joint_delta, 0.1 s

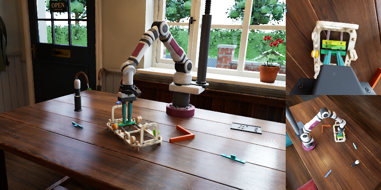R joints 15 42 96 -13 49 92, 418 -116 59, 0 0 -100, -87 50 0, 17. Camera 1375 488 471, -85 -46 -24, -49 87 3

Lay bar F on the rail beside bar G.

R502504501502495499490
